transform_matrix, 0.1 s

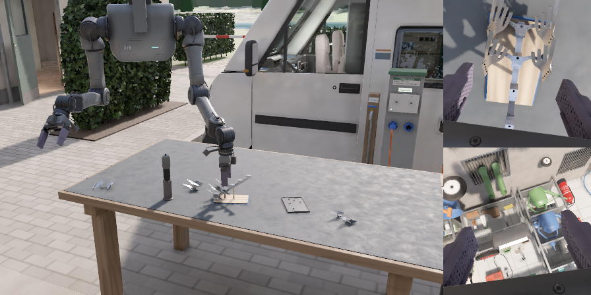R 508 -370 312, 74 -20 -65, 41 89 19, 94. L 480 364 100, 0 1 -100, -97 25 0, 94. Base. Camera 2205 169 820, -95 10 -31, 11 99 -1
right matrix: -0.538 0.408 0.737 0.508 0.406 0.892 -0.197 -0.370 -0.738 0.193 -0.646 0.312; gripper: 0.094
left matrix: -0.252 -0.968 0.001 0.480 -0.968 0.252 0.012 0.364 -0.012 0.002 -1.000 0.100; gripper: 0.094
base: 0.000 0.000 0.000

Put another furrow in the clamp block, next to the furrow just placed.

right matrix: -0.538 0.408 0.737 0.508 0.406 0.892 -0.197 -0.370 -0.738 0.194 -0.646 0.312
left matrix: -0.416 -0.909 0.002 0.474 -0.909 0.416 0.024 0.356 -0.022 0.008 -1.000 0.109
